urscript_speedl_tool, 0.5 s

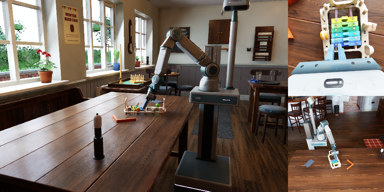R 3 393 1568, -44 90 2, 5 0 100, 11. Base. Camera 444, 0 19 98, 100 0 0

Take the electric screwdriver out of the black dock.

speedl(in_tool([0.042, -0.020, -0.109, 0.11, -0.07, -0.25]), a=5)
rq_move(206)
set_base([0.000, 0.000, 0.000])
